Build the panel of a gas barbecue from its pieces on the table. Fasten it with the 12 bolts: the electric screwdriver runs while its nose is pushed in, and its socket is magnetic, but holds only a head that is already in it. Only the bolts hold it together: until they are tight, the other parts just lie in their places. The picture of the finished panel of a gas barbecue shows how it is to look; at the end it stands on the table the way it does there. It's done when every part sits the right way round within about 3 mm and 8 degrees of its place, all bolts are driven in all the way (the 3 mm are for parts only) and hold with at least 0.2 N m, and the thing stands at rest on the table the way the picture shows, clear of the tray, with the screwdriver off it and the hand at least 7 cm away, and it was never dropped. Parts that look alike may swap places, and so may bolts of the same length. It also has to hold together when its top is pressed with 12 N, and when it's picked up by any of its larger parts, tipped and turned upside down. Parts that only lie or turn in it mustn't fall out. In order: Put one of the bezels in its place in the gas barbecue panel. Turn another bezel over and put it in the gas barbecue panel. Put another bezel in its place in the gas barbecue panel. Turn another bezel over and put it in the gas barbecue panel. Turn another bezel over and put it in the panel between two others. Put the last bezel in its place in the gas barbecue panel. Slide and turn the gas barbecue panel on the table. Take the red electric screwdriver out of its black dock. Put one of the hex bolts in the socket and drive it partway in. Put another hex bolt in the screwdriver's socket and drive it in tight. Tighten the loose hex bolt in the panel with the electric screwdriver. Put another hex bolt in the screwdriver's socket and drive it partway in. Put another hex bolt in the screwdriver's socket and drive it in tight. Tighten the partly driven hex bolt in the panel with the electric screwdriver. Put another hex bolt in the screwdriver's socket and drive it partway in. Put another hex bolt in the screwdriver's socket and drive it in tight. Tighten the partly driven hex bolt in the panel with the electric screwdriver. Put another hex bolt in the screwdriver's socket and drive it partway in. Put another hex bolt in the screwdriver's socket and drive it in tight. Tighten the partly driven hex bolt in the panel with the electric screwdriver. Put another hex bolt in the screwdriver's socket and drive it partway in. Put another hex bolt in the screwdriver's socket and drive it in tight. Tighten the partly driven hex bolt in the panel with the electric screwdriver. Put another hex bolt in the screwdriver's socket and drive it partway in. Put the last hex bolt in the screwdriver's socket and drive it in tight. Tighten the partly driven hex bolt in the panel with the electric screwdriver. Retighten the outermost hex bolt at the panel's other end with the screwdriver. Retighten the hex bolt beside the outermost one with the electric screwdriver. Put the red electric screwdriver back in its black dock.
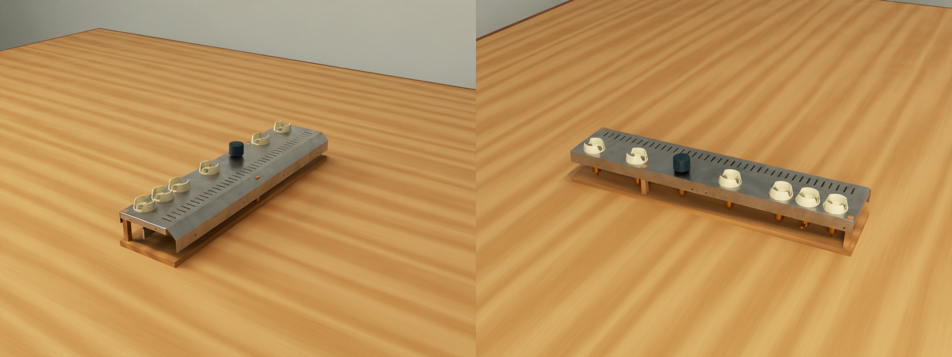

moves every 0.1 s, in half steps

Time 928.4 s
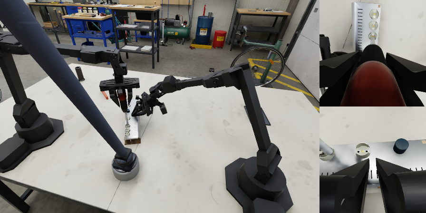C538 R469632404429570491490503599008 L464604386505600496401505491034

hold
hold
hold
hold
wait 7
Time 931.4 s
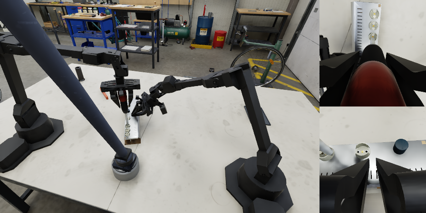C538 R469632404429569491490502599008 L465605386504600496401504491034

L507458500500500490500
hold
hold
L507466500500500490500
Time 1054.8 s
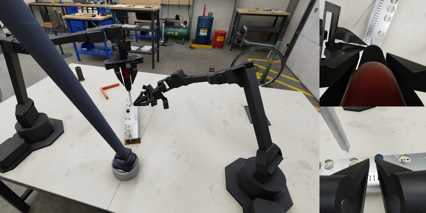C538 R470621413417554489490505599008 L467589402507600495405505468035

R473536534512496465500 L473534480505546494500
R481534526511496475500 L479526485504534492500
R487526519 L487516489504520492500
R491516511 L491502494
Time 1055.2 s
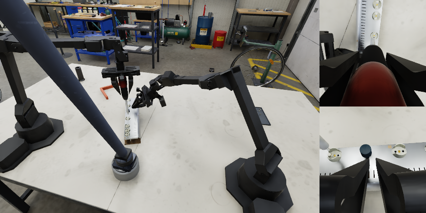C538 R468629417428569490489503599008 L464598399505600495401504490035

R493504510 L496490498
R491496509
R491490509
hold
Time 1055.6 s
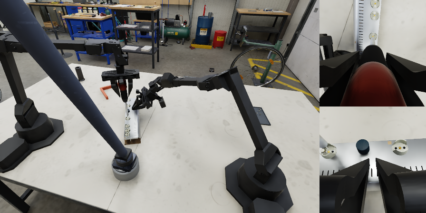C538 R468631417429569490489503599008 L463601399504600495401504491035

hold
hold
hold
hold
hold
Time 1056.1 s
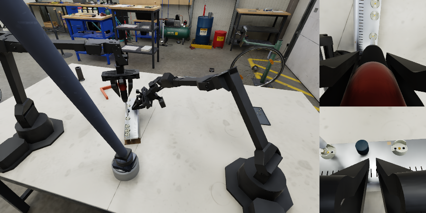C538 R468631417428569490489503599008 L463601399504600495401504491035

hold
hold
hold
hold
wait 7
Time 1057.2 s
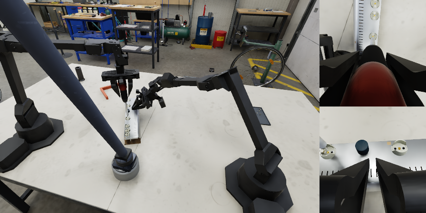C538 R468631417428569490489503599008 L463601399504600495401504491035

hold
hold
hold
hold
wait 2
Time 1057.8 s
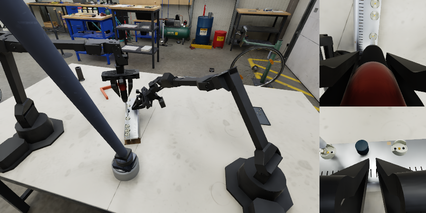C538 R468631417428569490489503599008 L463601399504600495401504491035

hold
hold
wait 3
L501478502
L499486506503500493500
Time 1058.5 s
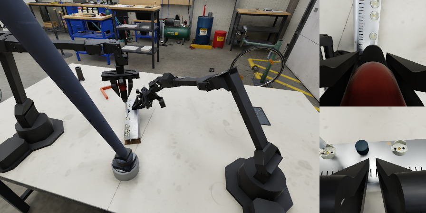C538 R467631417428569490489503599008 L463601399505600495401504491035

L499490506501498494500
hold
L499484506
hold
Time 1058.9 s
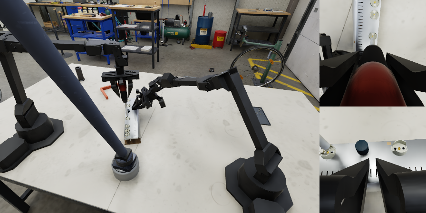C538 R467631417428569490489503599008 L463602400504600495401504491035

hold
hold
hold
hold
hold
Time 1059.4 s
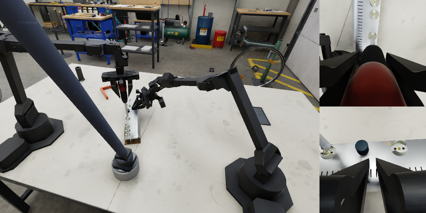C538 R467631417428569490489503599008 L463602400504600495401504490035

hold
hold
hold
hold
hold
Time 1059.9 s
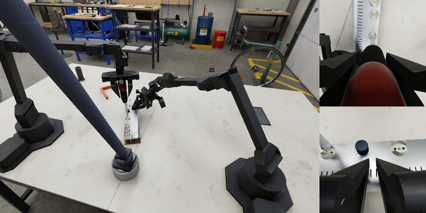C538 R467631417428569490489503599008 L463602400504600495401504490035

hold
hold
hold
hold
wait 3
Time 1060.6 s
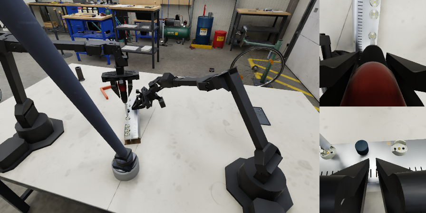C538 R467631417428569490489502599008 L463602400504600495401504490035

hold
hold
hold
hold
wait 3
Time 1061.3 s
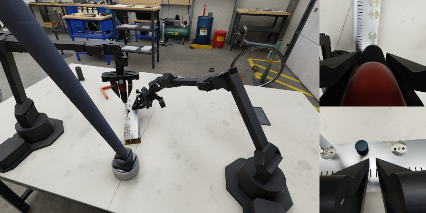C538 R467631417428569490489502599008 L463602400504600495401504490035

hold
L503484500
L505488496
L504488495
hold
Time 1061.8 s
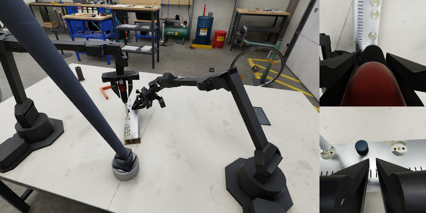C538 R467631417428569490489502599008 L463603400505600495401504490035

hold
hold
hold
hold
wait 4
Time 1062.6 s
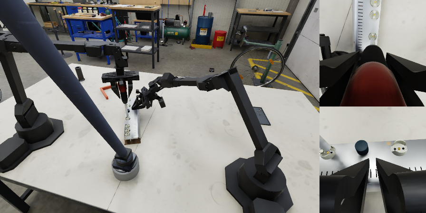C538 R467631417428569490489502599008 L463603399505600495401504490035

hold
hold
hold
hold
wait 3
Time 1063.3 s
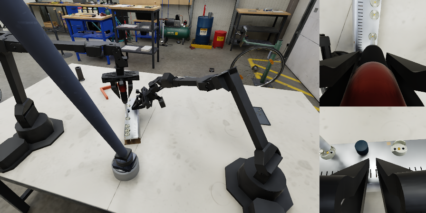C538 R467631417428569490489502599008 L463603399505600495401504490035

hold
hold
hold
hold
hold
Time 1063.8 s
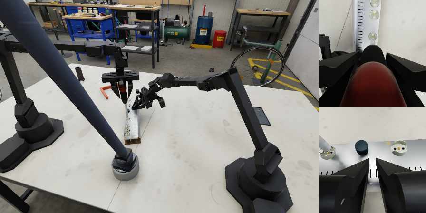C538 R467631417428569490489502599008 L463603399505600495401504490035

hold
hold
hold
hold
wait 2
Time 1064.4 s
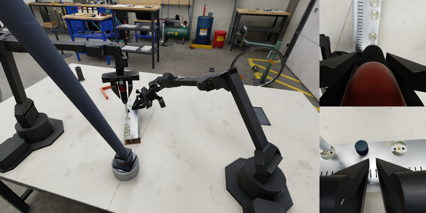C538 R467631417428569490489502599008 L463603399505600495401504490035

L503484498
L502488499
L503492500
L503492500
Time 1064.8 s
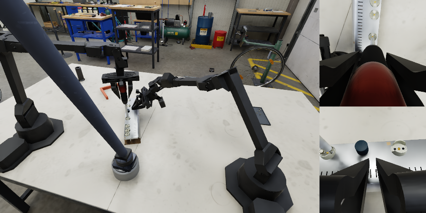C538 R467631417428569490489502599008 L463604399505600495401504490035

hold
hold
hold
hold
hold
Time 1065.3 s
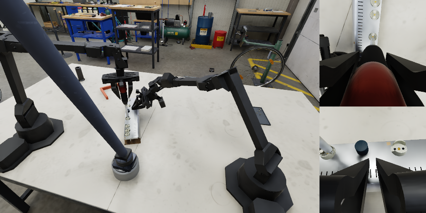C538 R467631417428569490489502599008 L463604399505600495401504490035

hold
hold
hold
hold
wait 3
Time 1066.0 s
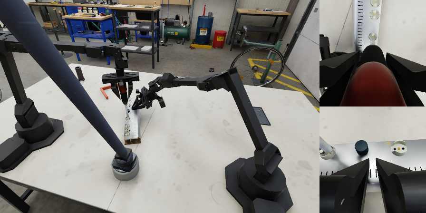C538 R467631417428569490489502599008 L463604399505600495401504490035

hold
hold
hold
hold
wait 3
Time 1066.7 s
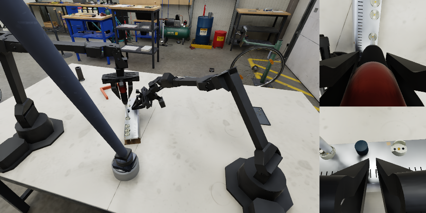C538 R467631417428569490489502599008 L463604399505600495401504490035

hold
hold
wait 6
L502486499
L503490498
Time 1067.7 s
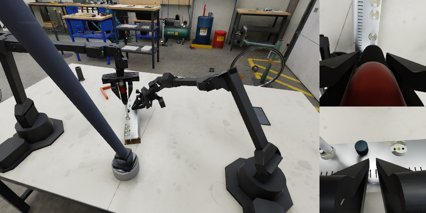C538 R467631417428569490489502599008 L463604399505600495401504490035

L502492496
hold
hold
L502488496
hold
